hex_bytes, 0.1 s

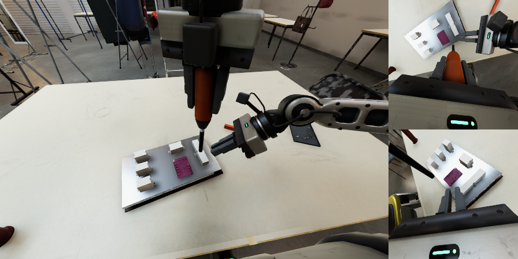R 62 307 216, -75 66 -2, 16 22 96, 10. L 17 132 192, -1 100 0, 94 1 -35, 34. Base. Head -8 46. Camera 429, 0 72 69, 100 0 0

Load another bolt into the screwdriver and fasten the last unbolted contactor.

78488E7827C7790986DD181B8AA7C0800800800FFF800800800800800
